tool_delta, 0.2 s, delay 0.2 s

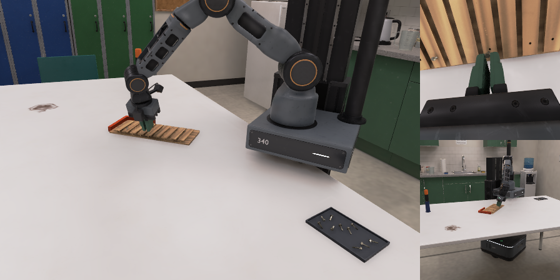R -205 416 1034, 9 94 32, 96 0 -27, 6. Base. Camera 469, 1 41 91, 100 -3 0

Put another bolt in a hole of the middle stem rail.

R497500509500500500494 B500500500
